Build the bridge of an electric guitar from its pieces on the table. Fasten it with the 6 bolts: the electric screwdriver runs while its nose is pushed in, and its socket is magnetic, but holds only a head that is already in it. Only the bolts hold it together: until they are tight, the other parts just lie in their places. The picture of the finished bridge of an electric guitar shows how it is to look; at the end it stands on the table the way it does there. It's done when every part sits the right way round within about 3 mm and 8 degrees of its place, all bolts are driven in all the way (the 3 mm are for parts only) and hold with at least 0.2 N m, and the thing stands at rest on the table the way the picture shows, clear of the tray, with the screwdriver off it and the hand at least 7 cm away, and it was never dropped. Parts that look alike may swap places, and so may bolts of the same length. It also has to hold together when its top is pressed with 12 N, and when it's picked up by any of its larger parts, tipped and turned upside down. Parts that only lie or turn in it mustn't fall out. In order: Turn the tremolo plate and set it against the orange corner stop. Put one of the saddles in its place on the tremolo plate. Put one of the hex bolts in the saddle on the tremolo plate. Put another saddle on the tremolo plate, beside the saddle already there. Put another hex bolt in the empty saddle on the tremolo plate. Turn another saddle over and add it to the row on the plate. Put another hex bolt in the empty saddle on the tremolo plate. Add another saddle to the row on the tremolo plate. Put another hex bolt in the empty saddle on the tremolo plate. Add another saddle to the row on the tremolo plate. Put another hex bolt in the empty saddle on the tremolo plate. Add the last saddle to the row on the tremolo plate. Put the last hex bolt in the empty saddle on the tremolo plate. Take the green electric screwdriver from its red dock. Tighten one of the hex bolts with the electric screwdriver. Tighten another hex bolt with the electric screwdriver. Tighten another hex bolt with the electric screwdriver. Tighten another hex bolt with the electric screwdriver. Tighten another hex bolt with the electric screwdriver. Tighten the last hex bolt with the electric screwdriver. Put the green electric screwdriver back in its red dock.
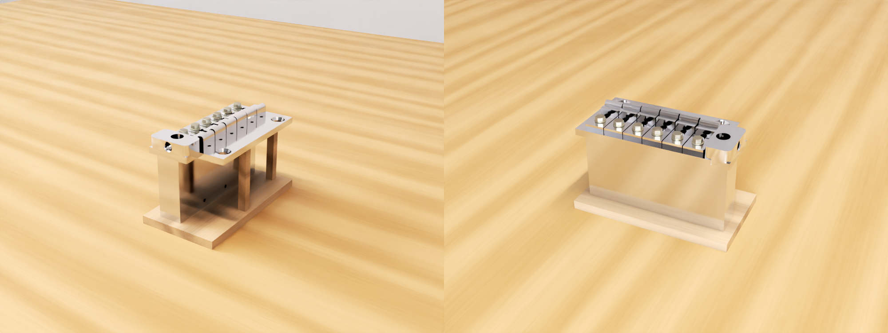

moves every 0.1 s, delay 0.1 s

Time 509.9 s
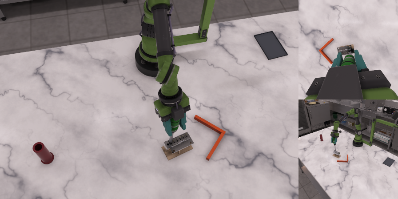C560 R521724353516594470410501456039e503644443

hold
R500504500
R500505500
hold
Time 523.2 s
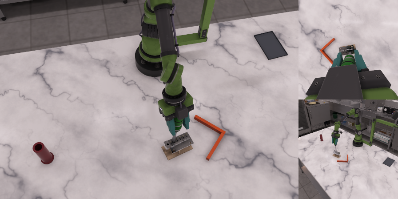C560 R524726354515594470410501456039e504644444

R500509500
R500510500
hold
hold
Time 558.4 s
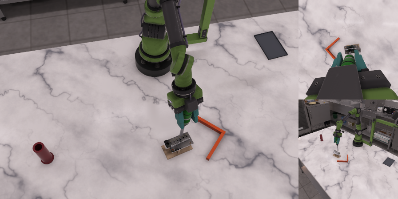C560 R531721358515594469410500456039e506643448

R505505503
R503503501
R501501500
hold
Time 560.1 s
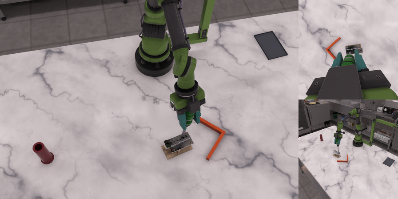C560 R533724359515594469410500456039e506643447

R500504501
hold
R500504500
R500504500
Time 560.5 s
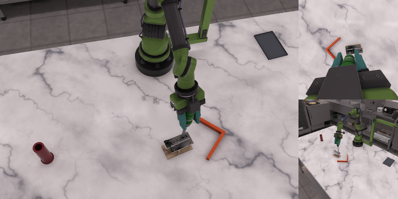C560 R533724359515594469410500456039e506643447

R500504500
hold
R500505501
R500507501
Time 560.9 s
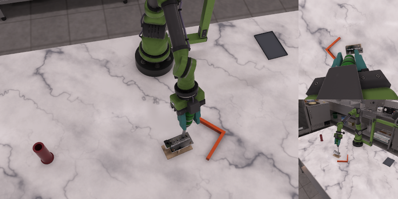C560 R533725359515594469410500456039e506643447

R500508500
R500509500
hold
R500510501
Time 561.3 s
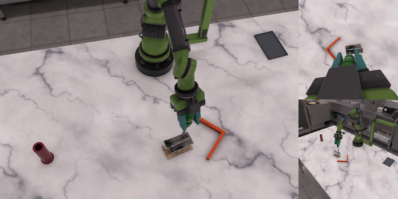C560 R533726359515594470410500456039e506643446

hold
hold
hold
hold
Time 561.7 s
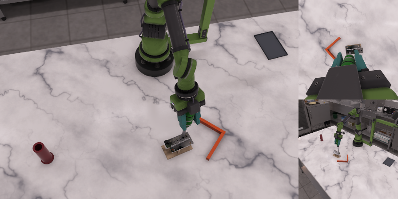C560 R533726359515594470410500456039e506643446

hold
hold
R500510500
hold
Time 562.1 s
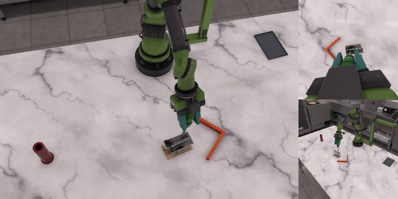C560 R533726359515594469410500456039e506643446

R500510501
R500510501
hold
R500511500
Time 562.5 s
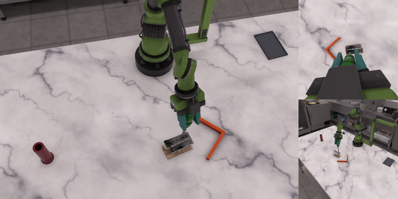C560 R533726359515594470410500456039e506643446

hold
hold
hold
hold
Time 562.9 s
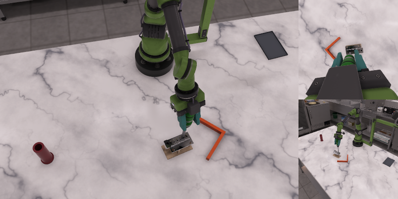C560 R533726359515594470410500456039e506643446

R499511501
hold
R499512500
hold
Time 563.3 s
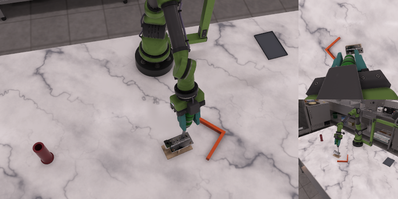C560 R533726359515594470410500456039e506643446

hold
hold
R500511501
hold
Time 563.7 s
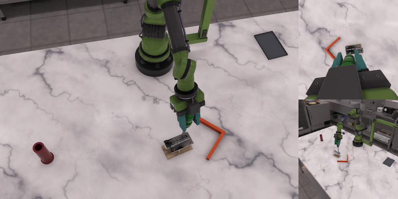C560 R533726359515594470410500456039e506643446

hold
hold
R499511500
hold
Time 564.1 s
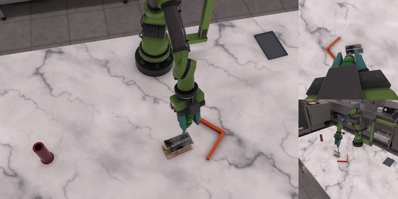C560 R533726359515594470410500456039e506643446

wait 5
R500510500
R501497498
R502480496
R501477497
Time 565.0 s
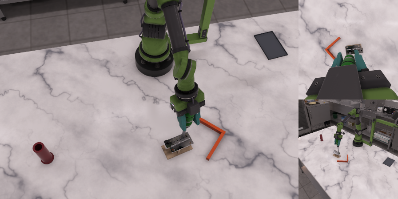C560 R533726358515594470410500456039e506643446

R499485502
R498496503
R498501502
hold
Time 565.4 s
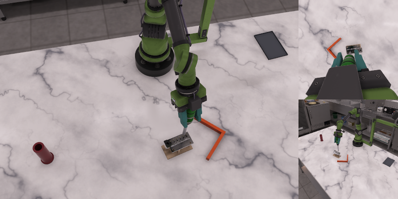C560 R533720358515594469410500456039e506643448

hold
hold
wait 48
R502500501
R504501502
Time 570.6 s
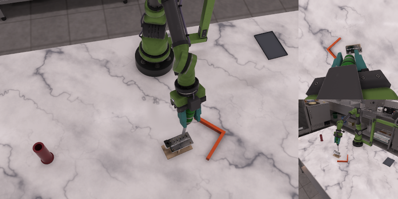C560 R533720359515594469410500456039e506643448

R506503503
R507506504
R505506503
R503504501
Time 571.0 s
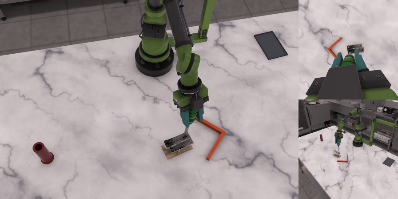C560 R535722360515594469410500456039e506643448

hold
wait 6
R500500501
R500501501
R500502501
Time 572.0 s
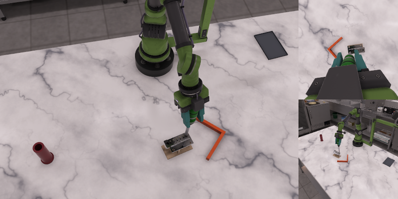C560 R536723360515594469410500456039e507643448

R500502501
R500502501
R500501500
R500501500500500500500
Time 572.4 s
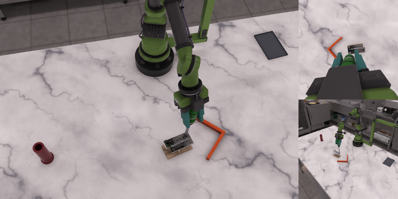C560 R536724360515594469410500456039e507643448

hold
R500502500
R500503500
hold
R500503500
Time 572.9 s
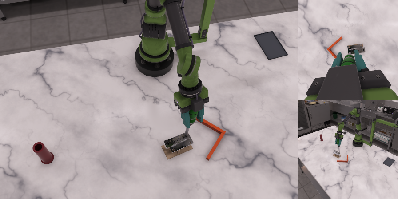C560 R536725360515594469410500456039e507643448

R500504500
hold
R499505500
R500506500
R500507500
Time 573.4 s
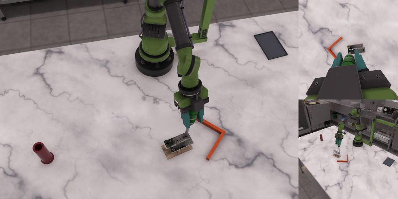C560 R536725360515594469410500456039e507643448

R500507500
R500508500
R500509500
hold
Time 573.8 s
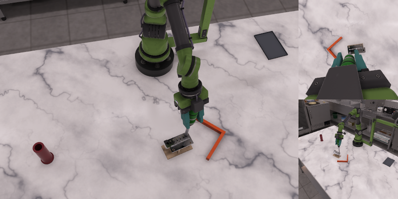C560 R536726360515594469410500456039e506643447

hold
hold
hold
hold
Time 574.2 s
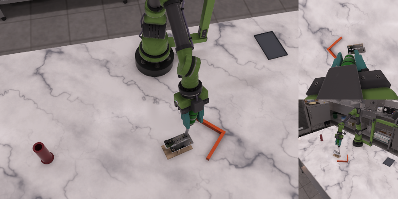C560 R536726360515594469410500456039e506643447

hold
R499510500
R499511500
R499512500
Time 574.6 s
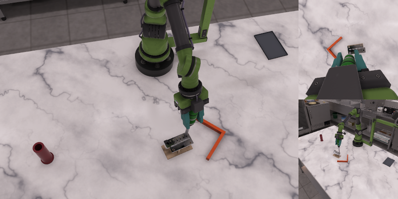C560 R536726360515594469410500456039e506643447

hold
R500512501
R500513501
hold
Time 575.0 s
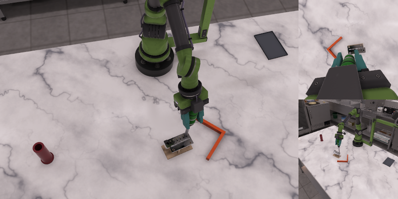C560 R536726360515594469410500456039e506643447

hold
R499513500
hold
hold
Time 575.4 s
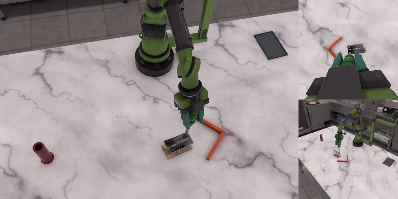C560 R536726360515594469410500456039e506643447

R499513501
hold
hold
hold
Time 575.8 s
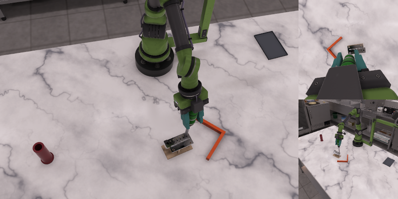C560 R536726360515594469410500456039e506643447

hold
hold
hold
hold
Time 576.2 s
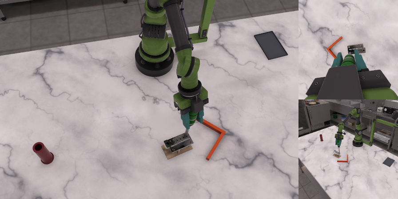C560 R536726360516594469411500455039e506643447

hold
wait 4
R500499498
R500481496
R498476497
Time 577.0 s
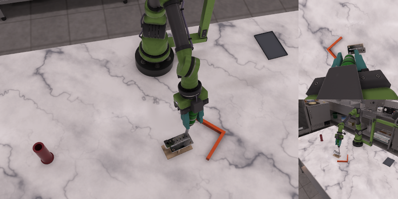C560 R536726360515594469410500456039e506643447

R495484500
R493495500
R493501498
R495502498
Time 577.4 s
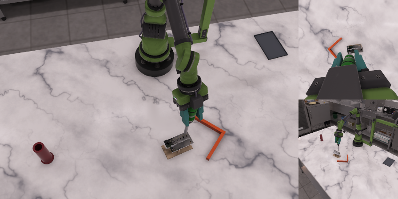C560 R534719359515594469410500456039e507643449

hold
hold
hold
hold
hold
hold
hold
hold
hold
hold
hold
hold
R500499500
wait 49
R495498500500501500500
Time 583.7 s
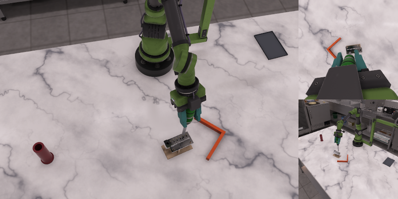C560 R533720359515594469410500456039e506643449

R488496499500503500500
R477494498500506500500
R467492497500509500500
R458489495500511500500
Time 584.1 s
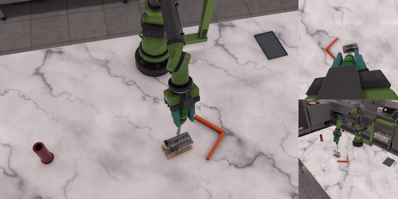C560 R526719358513594468408500462039e506642450

R452487494500513500500
R449485495500514500500
R448485497500514500500
R447486495500513500500
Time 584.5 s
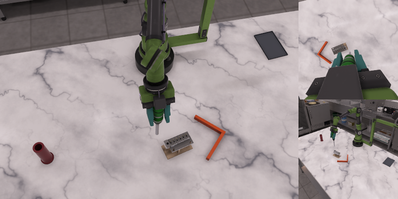C560 R505713356507594466402501481039e505642451

R447489494500514501500
R447490493500514501500
R446491494500514500500
R445491494500514500500
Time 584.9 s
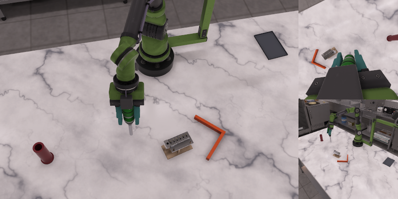C560 R485709353501594465400500498039e502643448

R446491495500514500500
R446493495500514500500
R446494494500514501500
R446495494500514501500
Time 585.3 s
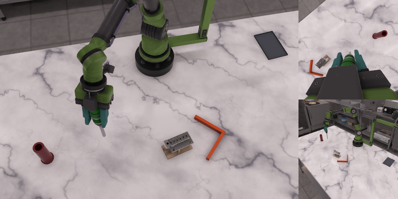C560 R458705350493594466402501522039e496645441

R447496495500514500500
R447498496499514500500
R447500496499514501500
R446500495500514501500
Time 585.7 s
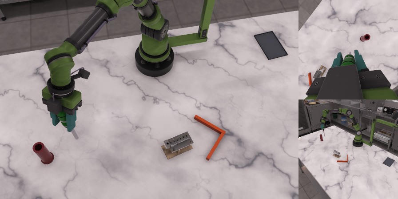C560 R435704347486594469409501542039e488650431

R446500494500514500500
R449501494500513500500
R454503496499512501500
R465507497499510501500
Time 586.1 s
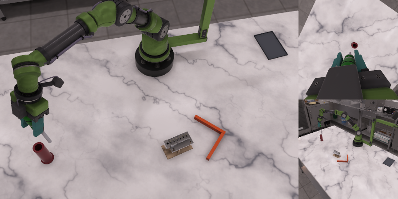C560 R412705345480594473420500559039e476660420

R475511498500507501500
R486517499
R495522500500501500500
R499527500
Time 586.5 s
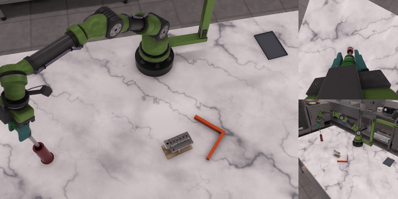C560 R403712344477594474425500566039e469668415

R500530501
R500532500
R500531500e497500502
R501528500
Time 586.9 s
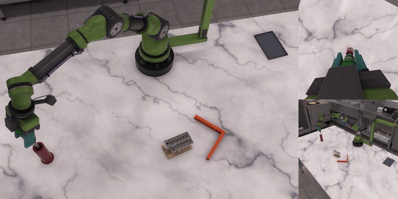C560 R402726344477594474425500566039e470667415

R500522501
R501516500
R501510500
R500507500
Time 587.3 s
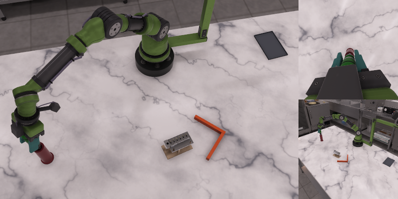C560 R402735344477594474425500567039e468668415

R500507500
R500506500
R500505499
R501504500
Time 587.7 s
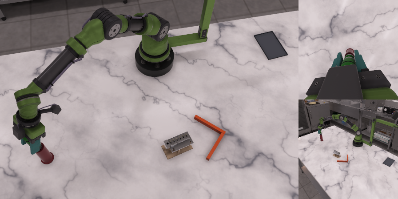C560 R402738344477594474425500566039e468669414

R501502500
R500500500
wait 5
R500501500500500500517
hold
hold
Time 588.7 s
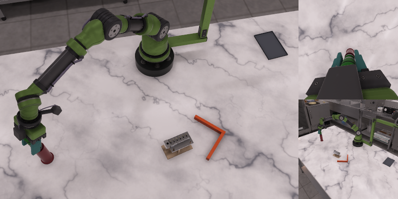C560 R402739344477594474425500566039e468669414

hold
hold
hold
R500499501
R501496502
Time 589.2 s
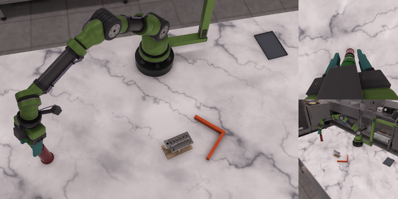C560 R402739344477594474425500566056e468669414

R503489503
R505480505
R507472508
R508467510
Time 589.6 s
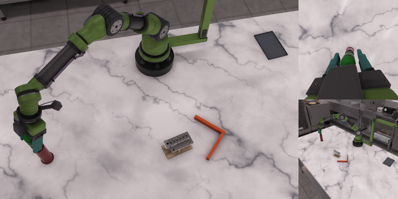C560 R404734345477594474425500566056e469666416

R508465510
R508469509
R506476507
R504483505
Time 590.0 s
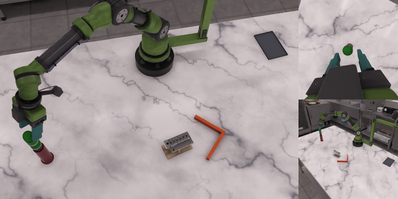C560 R408719350477594474425500566056e474660421

R503489503
R502495501
hold
hold
